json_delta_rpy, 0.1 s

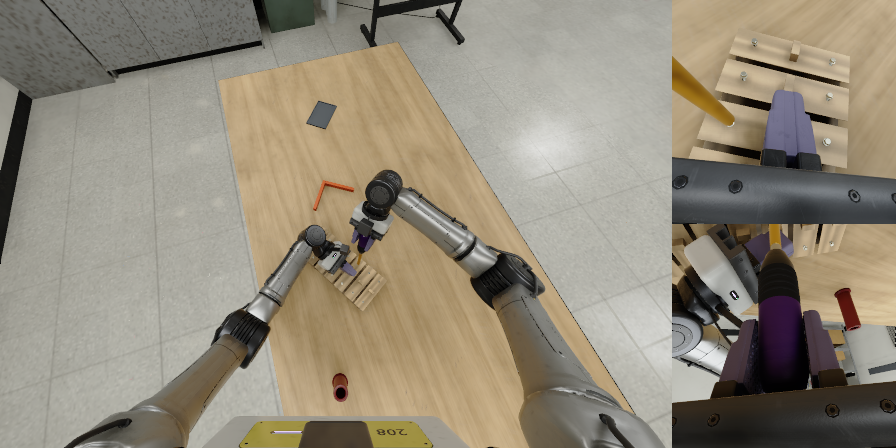R 417 -75 978, -46 21 -86, -55 -83 9, 31. L 359 -49 823, -53 -73 -43, -81 59 0, 0. Base. Head 0 69. Camera 216 0 1615, 37 0 -93, 0 -100 0

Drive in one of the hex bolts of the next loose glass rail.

{"right": {"position": {"x": 0.5, "y": -0.2, "z": -0.2}, "rotation": {"roll": 0.1, "pitch": 0.3, "yaw": 0.0}, "grip": 0.00}}
